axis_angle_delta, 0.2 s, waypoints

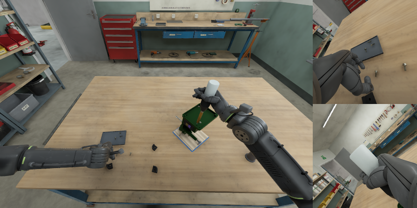R 504 -152 378, 33 94 3, 94 -34 9, 0, tips 15 44 98, 17 47 105, 4 35 100, -11 44 104, -24 55 93. L 418 229 38, -1 -10 -99, -90 -42 5, 12, tips 15 -22 90, 15 -57 91, 5 -37 62, -9 -34 55, -18 -33 50. Base. Camera 136 0 672, 72 0 -69, 0 -100 0

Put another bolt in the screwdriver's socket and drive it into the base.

right position: 0.0 0.0 -0.3; rotation: -0.83 0.55 0.10 0.2; thumb: 0.7 2.7 -2.1; index: -0.1 -3.0 -1.8; middle: 0.0 0.0 0.0; ring: 0.0 0.0 0.0; little: 0.0 0.0 0.0
left position: 0.0 0.3 -1.1; rotation: 0.86 0.01 0.50 7.0; gripper: 1.1; thumb: 0.0 0.0 0.0; index: 0.0 0.1 0.0; middle: 0.0 -0.1 0.0; ring: 0.0 0.0 -0.1; little: 0.0 0.0 0.0
base: 0.0 0.1 0.0
